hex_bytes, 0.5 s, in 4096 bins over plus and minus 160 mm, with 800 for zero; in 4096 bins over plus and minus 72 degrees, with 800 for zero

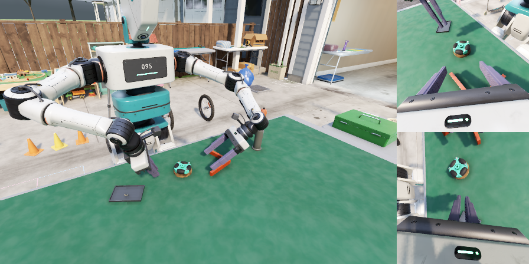R -154 510 608, 22 89 41, 32 33 -89, 13. L 64 528 720, -75 64 -15, -19 0 98, 103. Base. Camera 583, 1 48 88, 100 -2 0

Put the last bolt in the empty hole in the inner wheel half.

4DB90773857A6CFAEDE64800800800800800800316800800800
